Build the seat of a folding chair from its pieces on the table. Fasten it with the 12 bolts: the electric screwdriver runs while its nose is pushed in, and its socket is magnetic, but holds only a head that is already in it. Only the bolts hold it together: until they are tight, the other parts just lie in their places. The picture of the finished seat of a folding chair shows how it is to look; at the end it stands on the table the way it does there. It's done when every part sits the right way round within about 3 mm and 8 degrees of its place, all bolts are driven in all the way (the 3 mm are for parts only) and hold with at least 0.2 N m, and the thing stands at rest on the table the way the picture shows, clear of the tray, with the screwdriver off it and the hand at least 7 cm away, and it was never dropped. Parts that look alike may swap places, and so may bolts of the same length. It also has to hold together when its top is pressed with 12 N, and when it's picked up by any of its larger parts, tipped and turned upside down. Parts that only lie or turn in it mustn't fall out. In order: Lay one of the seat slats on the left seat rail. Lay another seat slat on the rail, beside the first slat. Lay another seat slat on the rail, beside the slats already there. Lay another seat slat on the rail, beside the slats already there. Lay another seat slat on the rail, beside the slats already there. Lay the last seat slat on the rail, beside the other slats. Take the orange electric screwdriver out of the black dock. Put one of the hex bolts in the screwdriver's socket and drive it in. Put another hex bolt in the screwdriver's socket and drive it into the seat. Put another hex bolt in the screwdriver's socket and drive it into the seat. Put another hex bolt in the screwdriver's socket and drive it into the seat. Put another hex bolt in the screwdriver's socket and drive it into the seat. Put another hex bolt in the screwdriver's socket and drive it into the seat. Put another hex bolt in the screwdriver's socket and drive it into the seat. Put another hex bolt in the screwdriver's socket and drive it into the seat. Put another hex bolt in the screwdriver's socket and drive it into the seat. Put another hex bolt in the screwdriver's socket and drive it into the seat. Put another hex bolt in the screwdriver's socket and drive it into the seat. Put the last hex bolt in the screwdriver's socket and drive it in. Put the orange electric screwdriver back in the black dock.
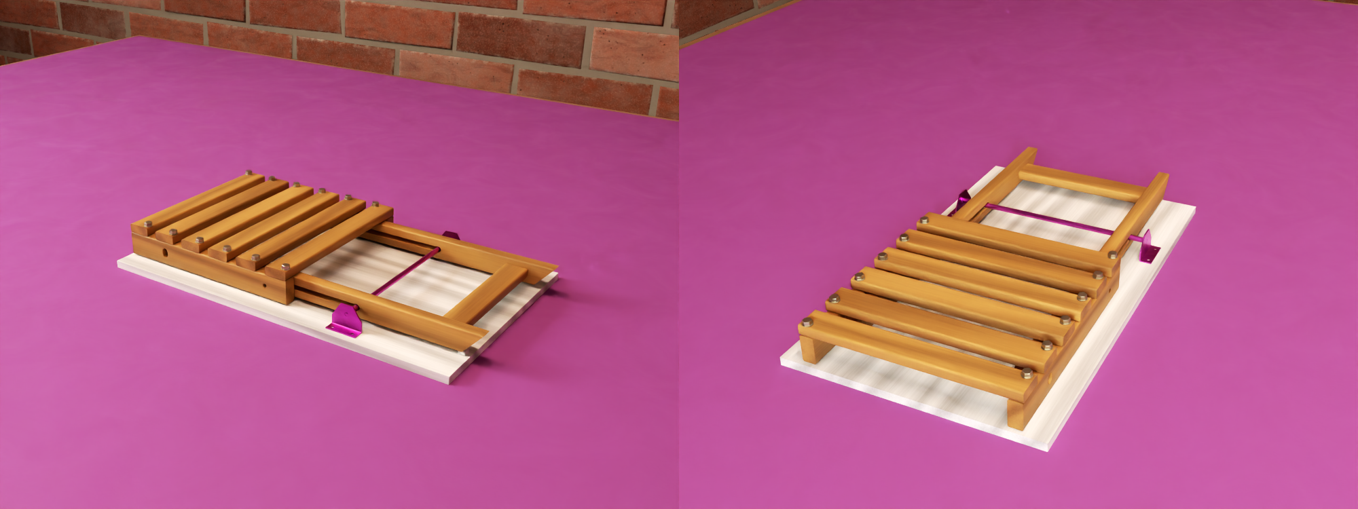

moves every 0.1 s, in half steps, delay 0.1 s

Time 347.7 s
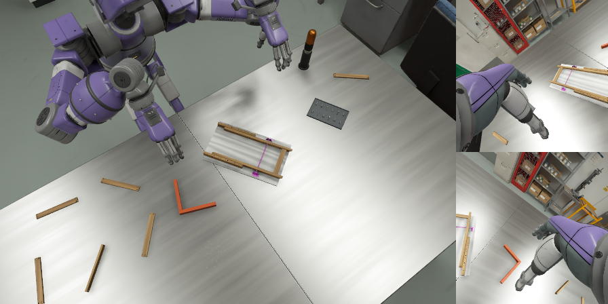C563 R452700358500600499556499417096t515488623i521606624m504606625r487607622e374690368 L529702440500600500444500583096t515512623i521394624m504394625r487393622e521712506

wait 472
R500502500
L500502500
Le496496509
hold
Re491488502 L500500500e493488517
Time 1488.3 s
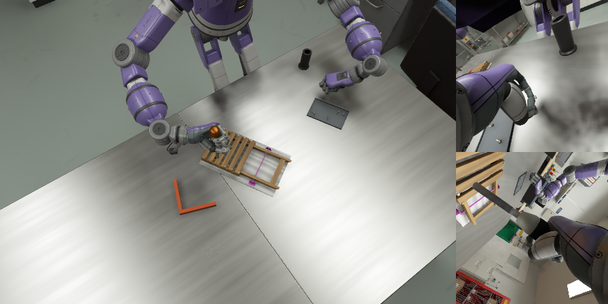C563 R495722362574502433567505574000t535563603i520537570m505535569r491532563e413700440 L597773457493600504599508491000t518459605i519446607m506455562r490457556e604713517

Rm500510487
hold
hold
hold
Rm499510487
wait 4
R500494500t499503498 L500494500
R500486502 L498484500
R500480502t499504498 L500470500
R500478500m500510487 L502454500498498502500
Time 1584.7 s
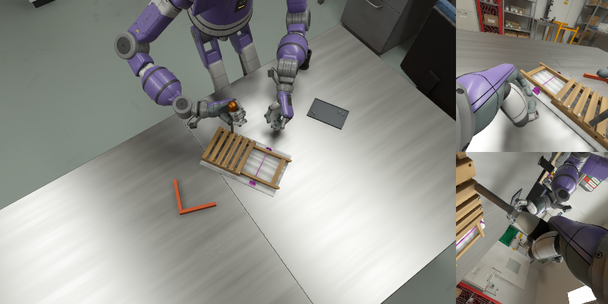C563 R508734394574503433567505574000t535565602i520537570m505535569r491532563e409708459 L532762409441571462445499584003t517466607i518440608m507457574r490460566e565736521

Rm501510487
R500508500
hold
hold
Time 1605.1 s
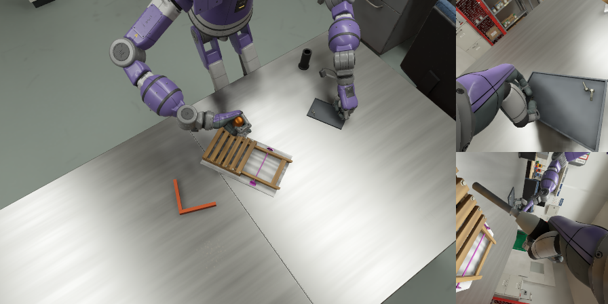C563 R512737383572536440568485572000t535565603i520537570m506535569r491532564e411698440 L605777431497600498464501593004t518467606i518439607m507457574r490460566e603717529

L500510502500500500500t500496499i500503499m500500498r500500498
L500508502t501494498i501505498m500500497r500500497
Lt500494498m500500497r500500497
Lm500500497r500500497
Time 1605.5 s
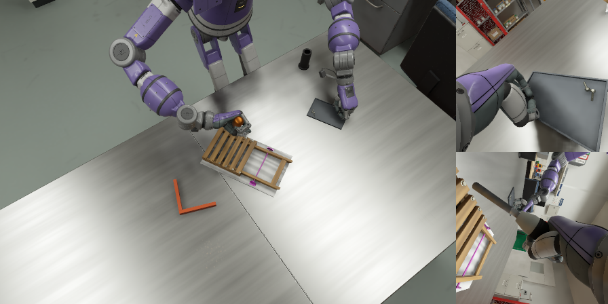C563 R512737383572536440568485572000t535565603i520537570m506535569r491532563e411698440 L605777431497600498464501593000t518463605i519443606m507457572r490460563e603717529

Rt498507495 Lt500497499i500502499m500500497r500500497
Lt500498500i500502500m500500497r500500497
Lm500500497r500499497
Lt499498500i500502500m500500497r500499497
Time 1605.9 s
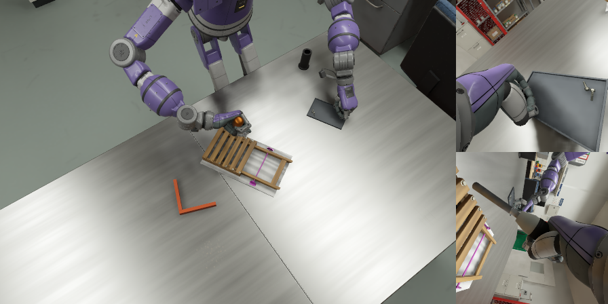C563 R512737383572536440568485572000t535565602i520537570m506535569r491532563e411698440 L605778431497600498464501593000t519460604i519446605m507457568r490460560e603717529

L502508502t499497499i500503500m500500497
Lt500497499m500500497r500499498
Rm499510487 Lm500499498
Lr500499499
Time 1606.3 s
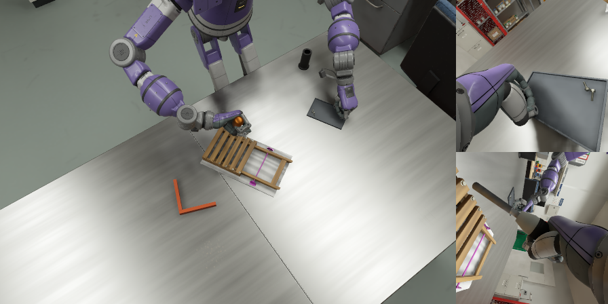C563 R512737383572536440568485572000t535565602i520537570m506535569r491532563e411698440 L605777431497600497464502593000t518460604i519446605m507456564r490458557e603717529

Ri502508485r499512489 Lm500499499r500499499
Rt498506496
Rm500510487 L500506502
hold
Lt500496499
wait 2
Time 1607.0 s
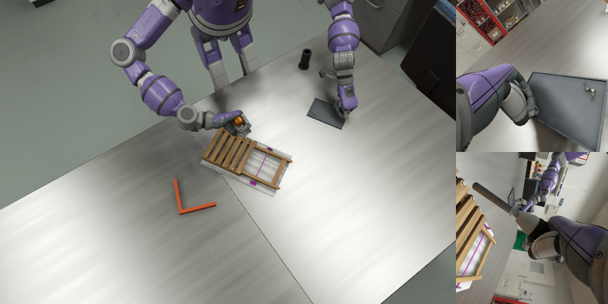C563 R512737383572536440568485572000t535565602i520537570m505535569r491532563e411698440 L605777431497600497464502593000t518459604i519446606m507455563r490457556e603717529

Le454540508
Rr499512490
L499508504i501504498
hold
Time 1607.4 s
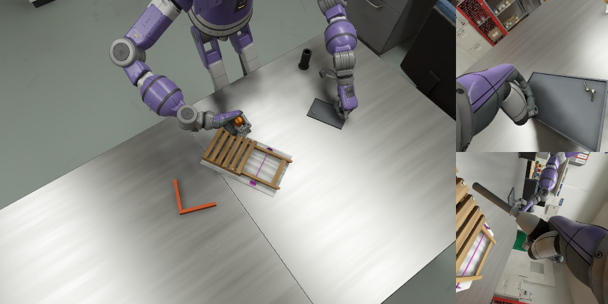C563 R512737383572536440568485572000t535565602i520537570m505535569r491532563e411698440 L605777431497600497464502593000t518459604i519446606m507455563r490457556e597722530

L500506502
L500502502
Rm501510487 L499494504500502500500
L497486504500508500500
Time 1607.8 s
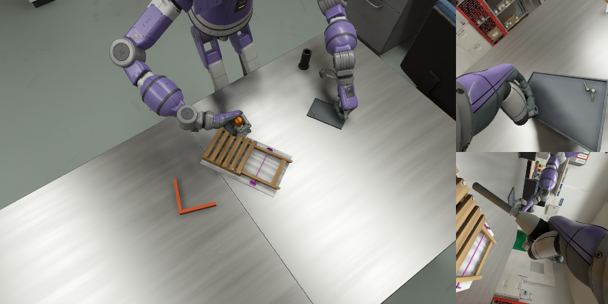C563 R512737383572536440568485572000t535565602i520537570m505535569r491532563e411698440 L605777431497600497465502594000t518459605i519446606m507455563r490457556e598722530

L495478503500516500500t500496498
L494476501498530502500
L492480500498544502500
Rt499506496m500510487 L488486500498556502500
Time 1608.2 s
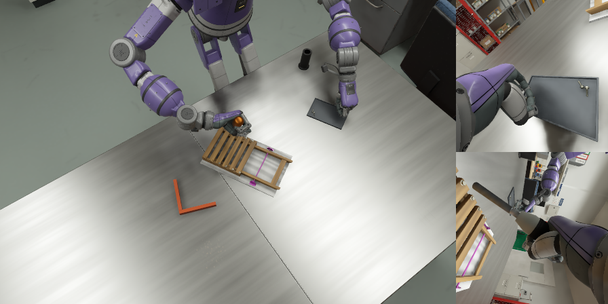C563 R512737383572536440568485572000t535565602i520537570m506535569r491532563e411698440 L603773432496600497483502599000t518459605i519446606m507455563r490457556e602717531

L484488497498564502500
L482492497498568502500
L480494498498568502500
L480496496498568502500t501496498
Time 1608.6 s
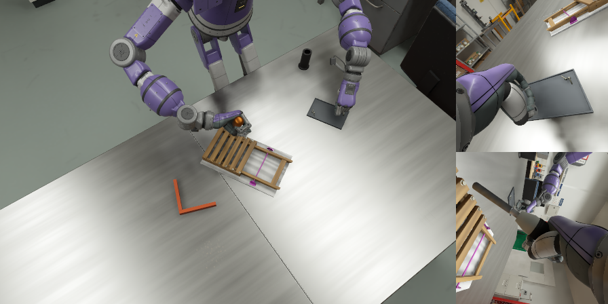C563 R512737383572536440568485572000t536565602i520537570m506535569r491532563e411698440 L599771431495600498535504594000t518459605i519446606m507455563r490457556e608710527

L480496496497568504500
L480494496497570504500
Rt498506497m499510487 L482498499498564502500
L484504499498558502500
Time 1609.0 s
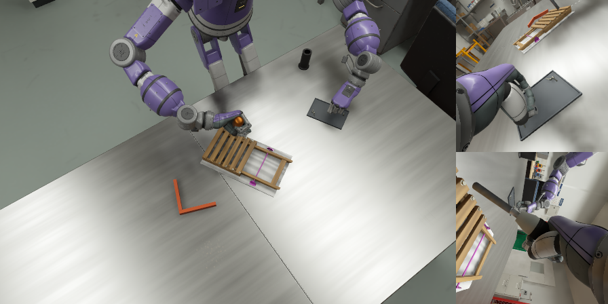C563 R512737383572536440568485572000t536565602i520537570m506535569r491532563e411698440 L596770431493600499569506572000t518459605i519446606m507455563r490457556e608709517

L486514499498546500500
L490518498498530500500
Ri501509485 L494520499500518500500
L498520502
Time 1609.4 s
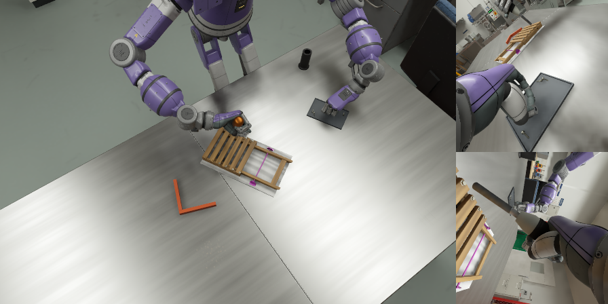C563 R512737383572536440568485572000t536565602i520537570m505535569r491532563e411698440 L594774431492600499585507552000t518459605i519446606m507455563r490457556e605709510

L500514502
Rr499512491
L502502500
Rm500510487
Rt498507495
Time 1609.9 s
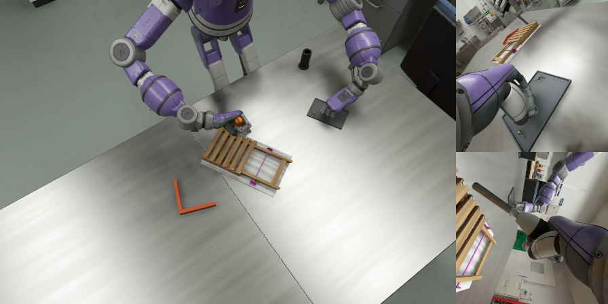C563 R512737383572536440568485572000t536565602i520537570m505535569r491532564e411698440 L594775431492600500585507552000t518459605i519446606m507455563r490457556e604710509

Rr499512490
L500502500
L500506500
L500510500
Rm501510487 L500512500
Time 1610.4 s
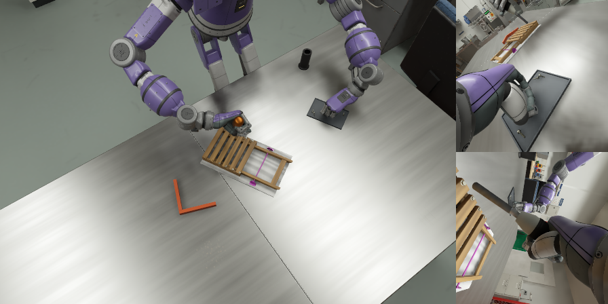C563 R512737383572536440568485572000t536565602i520537570m505535569r491532564e411698440 L594776431492600500585507552000t518459605i519446606m507455563r490457556e604710508

L500512500
L500512500
L500500500
hold
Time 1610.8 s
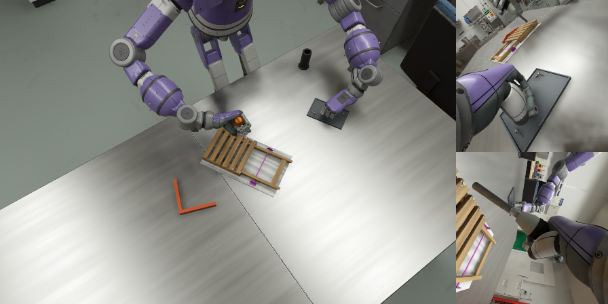C563 R512737383572536440568485572000t536565602i520537570m506535569r491532564e411698440 L594777431492600500585507552000t518459605i519446606m507455563r490457556e603710508

hold
Rt498506496m500510487
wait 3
Lt500498499i500502499
Lt500499500i500501500
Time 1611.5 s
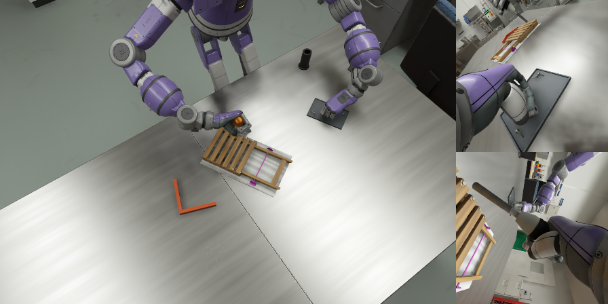C563 R512737383572536440568485572000t535565602i520537570m506535569r491532564e411698440 L594777431492600500585507552000t518459605i519446606m507455563r490457556e603710508

Rt498506497 Lt500501500i500499500
Rm499510487 Lt500502500i500498500
Lt500503500i500497500
Lm500500502r500501502
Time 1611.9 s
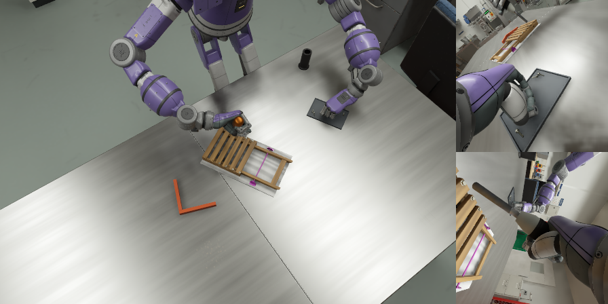C563 R512737383572536440568485572000t535565602i520537570m505535569r491532564e411698440 L594777431492600500585507552000t518461605i519444606m507455563r490457556e603710508

Ri502509485 Lt500503500
Lt500502501
L502496500t500503501i500499500
L502488502t500503501
Rm500510487 L504482503i500499500m500501501r500500501
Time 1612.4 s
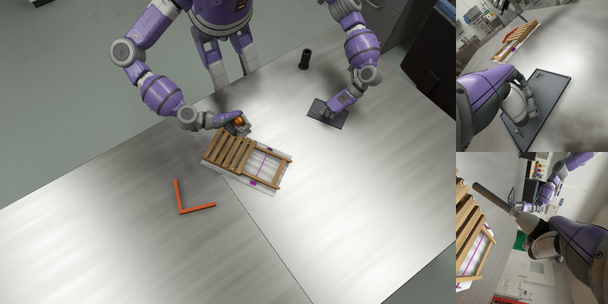C563 R512737383572536440568485572000t535565602i520537570m505535569r491532564e411698440 L594777431492600500585507552000t518464605i519442606m507455565r490458557e604710509

L501480504i499498501m500501505r500501504
Rt498507495 L502484502m500500506r500501505
L500490502t499501501m499500506r500501505
Lm499500505r500501504
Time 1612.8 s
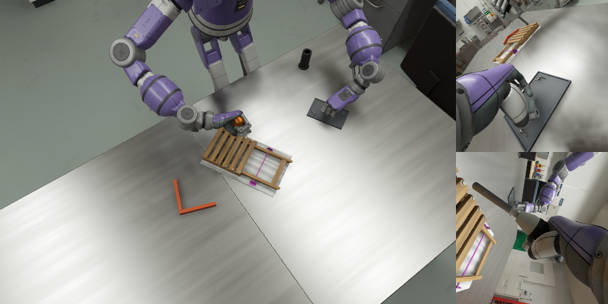C563 R512737383572536440568485572000t535565602i520537570m505535569r491532564e411698440 L594773431492600500585507552002t518465605i518440607m507456570r490459562e605709510

Lm500500502r500501503
Lm500500502
Rm501510487 Lr500500501
hold
hold
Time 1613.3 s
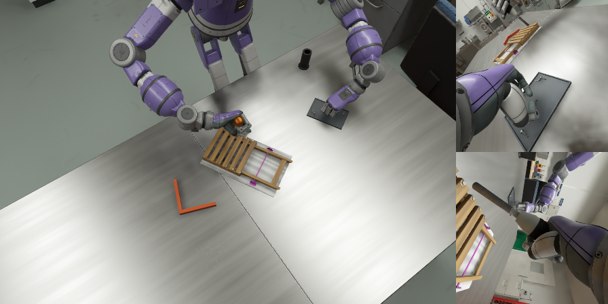C563 R512737383572536440568485572000t535565602i520537570m505535569r491532563e411698440 L594773431492600500585507552003t517466606i518440607m506457574r490460566e605709510

Rr499512489
hold
hold
Rm500510487
hold
hold
hold
hold
Rm499510487r498512490
hold
hold
Rt499506496
Rr499512490
hold
hold
hold
Rm500510488
hold
hold
hold
Rt498507496
hold
hold
Rm501510487r499512490
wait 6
Rm500510487 L500494500
L500482498
L500466498500498500500
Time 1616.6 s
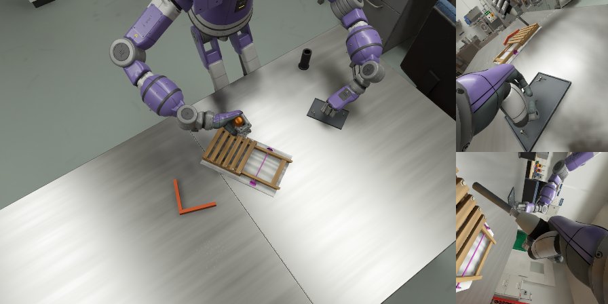C563 R512737383572536440568485572000t536565602i520537570m506535569r491532563e411698440 L594772431492600500585507552003t517466606i518440607m506457574r490460566e606709510

L498452498500496500500
Rm499509487 L500448500500486500500
Ri501509485 L500452500500474500500
Rt497506496 L501466504500458500500
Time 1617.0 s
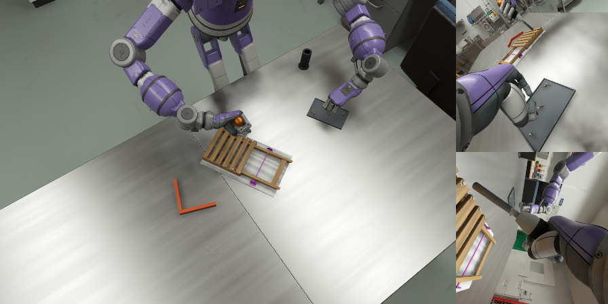C563 R512737383572536440568485572000t536565602i520537570m505535569r491532563e411698440 L594763431492600499582507557003t517466606i518440607m506457574r490460566e609707515

L501482506500446500500
L501496506500438502500
L501502504500432500500t500501500i500499500
L499504504500430500500
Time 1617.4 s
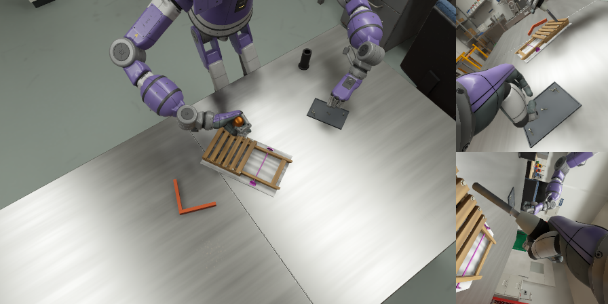C563 R512737383572536440568485572000t535565602i520537570m505535569r491532563e411698440 L595760432494600496548506588003t517466606i518440608m506457574r490460566e611707527

L497502504500434500500
Rm500509487 L497502504498432502500
L500500502498432500500
L501502504500430500500
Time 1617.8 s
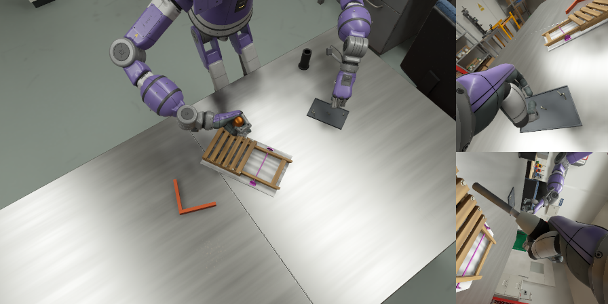C563 R512737383572536440568485572000t535565602i520537570m505535569r491532563e411698440 L594760432495600494508507599004t517467606i518439608m506456574r490460566e607712533

Rt499506497 L502502502500430500500
L502504502500432500500
Rm501509486 L500504502500432498500
L500504502500430498500e444544471
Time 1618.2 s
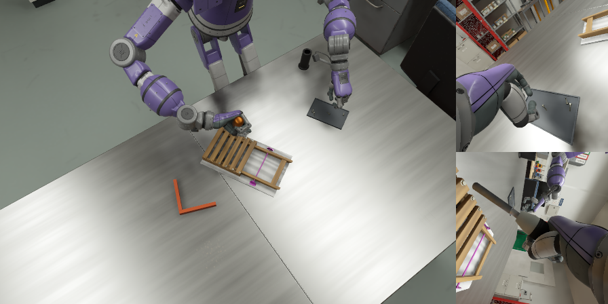C563 R512737383572536440568485572000t536565603i520537570m505535569r491532563e411698440 L595760433499600492461507592004t517467606i518439608m506456574r490460566e597722533

L498504502502430498500
L497504504502430500500
Rt498507495 L499502504502432500500
Ri502508485 L499506504502434498500
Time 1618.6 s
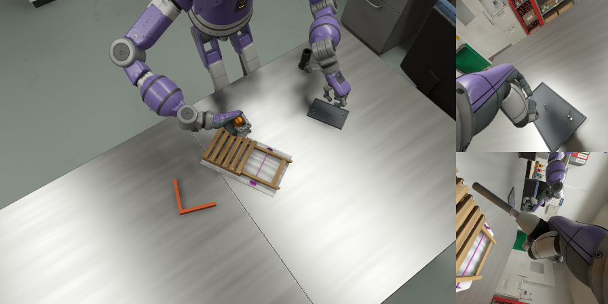C563 R512737383572536440568485572000t536565603i520537570m506535569r491532563e411698440 L595761433502600492422507563004t517467606i518439608m506456574r490460566e586729525

L499512504502436498500
Rm500510487 L497520504502446498500e458510455
L498530502502458500500
L498538500502472500500
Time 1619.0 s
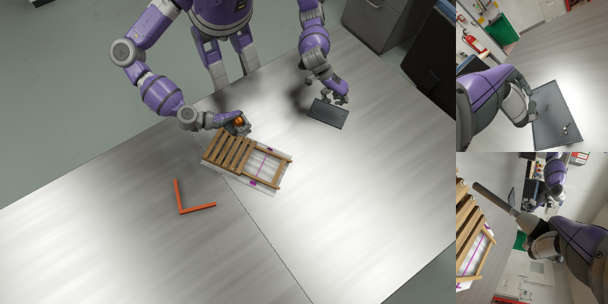C563 R512737383572536440568485572000t536565602i520537570m506535569r491532563e411697440 L595763434506600494404507526004t517467606i518439608m506456574r490460566e576732517

L498540500502486500500
L498534500
L500526500
L500516502500500500500
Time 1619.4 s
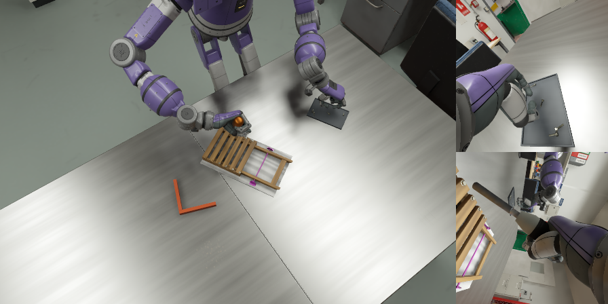C563 R512737383572536440568485572000t536565602i520537570m506535569r491532563e411698440 L595771434506600495402507517004t517467606i518439608m506456574r490460566e573733515

Rm499510487 L500508502
hold
hold
hold
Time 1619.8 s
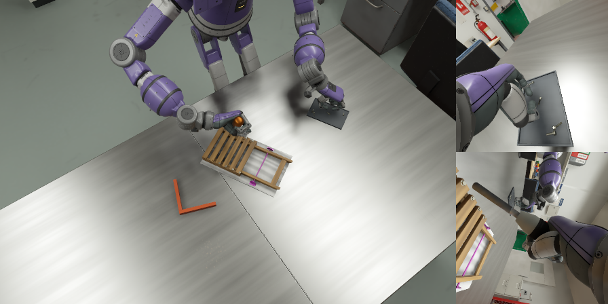C563 R512737383572536440568485572000t535565602i520537570m505535569r491532564e411698440 L595772434506600495402507517004t517467606i518439608m506456574r490460566e573733516

hold
Rm500510487
Rt498506496
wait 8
Rr499512491
hold
hold
Rm501510487
Rt498506497r499512490
hold
hold
Rm500510487
hold
hold
Ri501509485
hold
Rt498506496
hold
hold
Rt498506496m499510487
hold
hold
hold
hold
L500500500500498500500
Rm500510487 L498502498500492500500
L499506496500486500500
L497510493500482500500
L495508495500480500500
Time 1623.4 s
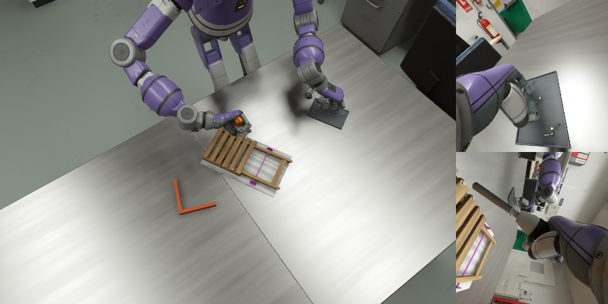C563 R512737383572536440568485572000t535565602i520537570m505535569r491532564e411698440 L594773433506600496401507510004t517467606i518439608m506456574r490460566e571733513

L495508495500482500500
L498510498500488500500
Ri502509485 L500512500500494500500
L500510500
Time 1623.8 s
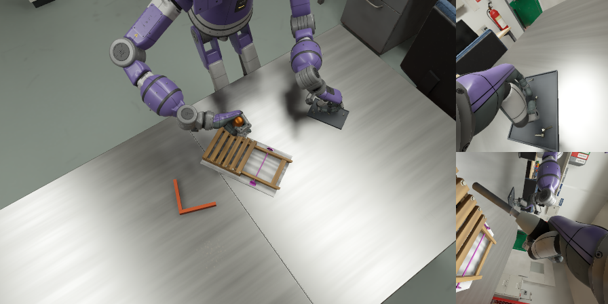C563 R512737383572536440568485572000t535565602i520537570m505535569r491532564e411698440 L594775432506600496400506499004t517467606i518439608m506456574r490460566e568733510

L500512500
L500512500
Rm501510487
L500500500
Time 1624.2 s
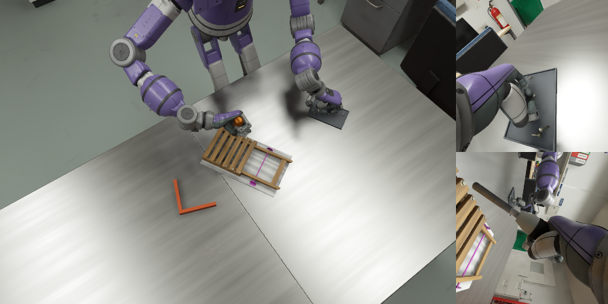C563 R512737383572536440568485572000t535565602i520537570m505535569r491532564e411698440 L594777432507600496400506499004t517467606i518439608m506456574r490460566e568733510

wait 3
Rm500510487 Lt501501501
hold
Rr498512489
hold
L500506502
L500508502500498498500
Rr499512490 L500508500t500498499i500502499m500500499
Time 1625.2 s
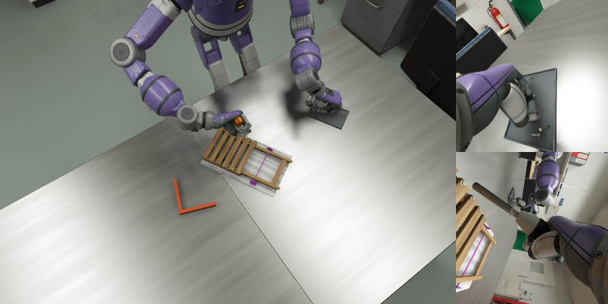C563 R512737383572536440568485572000t535565602i520537570m506535569r490532563e411698440 L594777432507600496400506499004t518467606i518439608m506456574r490460566e567733510

Rm499510487 Lt500495499i500505498m500500497r500500497
Lt501494499i501506498
Lm500500497r500500497
L502504502m500500497r500500497
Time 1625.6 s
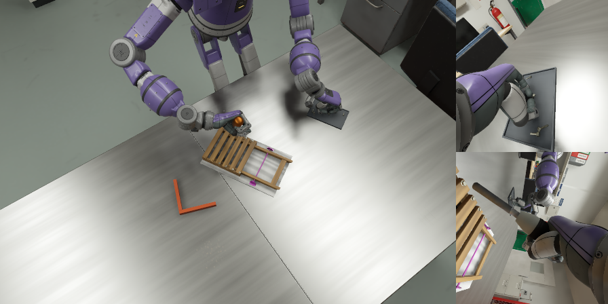C563 R512737383572536440568485572000t535565602i520537570m505535569r491532563e411698440 L594778432507600496400507498000t518461604i519444606m506456571r490460563e567733509

Lt500498500i500502499m500500497
L502506502t499502502i499499501m500500497r500500497
Rm500510487 Li499498502m500500497r500499498
Lt499503503m500499500r500499500
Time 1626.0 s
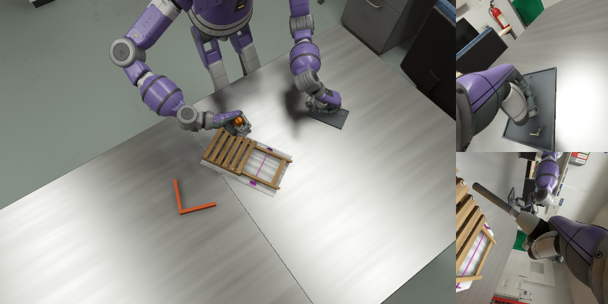C563 R512737383572536440568485572000t535565602i520537570m505535569r491532563e411698440 L594778432507600496400507498000t518460603i519445606m506456567r490460559e567733510

L500506502t500501502i500500501m500500502r500499502
L500508502t500499501i500502500m500500501r500500501
Lt500497500i500504499m500500498r500499498
L500506502m500500497
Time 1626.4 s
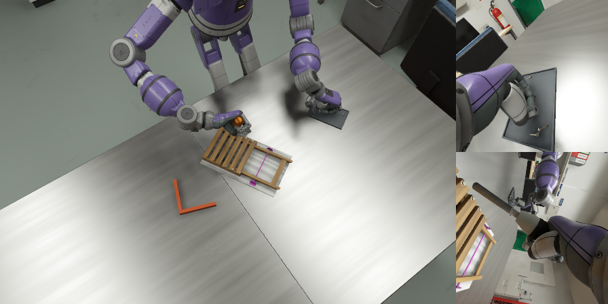C563 R512737383572536440568485572000t535565602i520537570m505535569r491532563e411698440 L594778432507600496400507498000t518459604i519445606m506456568r490459560e567733509

Lm500500497r500499497
Lt500497499m500499498r500499498
Lm500499498r500499498
Rm501510487
